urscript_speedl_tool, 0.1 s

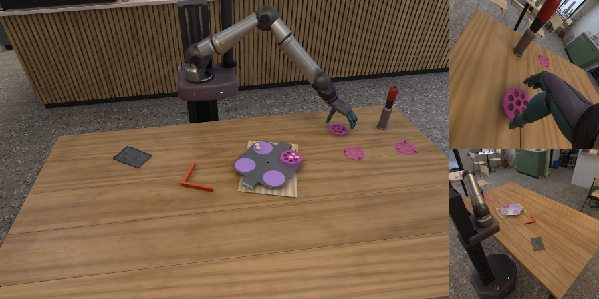R 500 833 1213, 2 100 3, 95 -1 -30, 94, tips 15 -8 124, 21 101 126, 4 101 126, -12 102 122, -28 101 104. Base. Camera 877, -3 62 78, 100 4 0

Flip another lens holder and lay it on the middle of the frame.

speedl(in_tool([-0.001, -0.001, 0.055, 0.00, 0.00, 0.00]), a=5)
rq_move(6)
set_thumb([0.000, 0.000, 0.000])
set_index([0.000, 0.000, 0.000])
set_middle([0.000, 0.000, 0.000])
set_ring([0.000, 0.000, 0.000])
set_little([0.000, 0.000, 0.000])
set_base([0.000, 0.000, 0.00])
